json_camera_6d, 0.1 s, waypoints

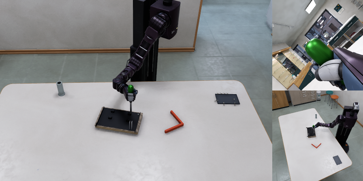R 19 24 1657, 94 15 -29, -33 53 -78, 0, tips 30 55 86, 17 31 59, 4 29 59, -8 25 55, -18 25 53. Base. Camera 1328, 1 -75 -66
{"arm": {"position": [0.019, 0.024, 1.657], "rotation": [-0.037, -0.834, -0.550, -0.326, 0.531, -0.782], "gripper": 0.000, "thumb": [0.030, 0.055, 0.086], "index": [0.017, 0.031, 0.059], "middle": [0.004, 0.029, 0.059], "ring": [-0.008, 0.025, 0.055], "little": [-0.018, 0.025, 0.053]}, "base": [0.000, 0.000, 0.000]}

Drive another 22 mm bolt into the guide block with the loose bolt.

{"arm": {"position": [0.019, 0.024, 1.657], "rotation": [-0.032, -0.836, -0.548, -0.333, 0.526, -0.783], "gripper": 0.000, "thumb": [0.028, 0.060, 0.083], "index": [0.018, 0.039, 0.043], "middle": [0.004, 0.038, 0.047], "ring": [-0.009, 0.036, 0.046], "little": [-0.018, 0.034, 0.039]}, "base": [0.000, 0.000, 0.001]}
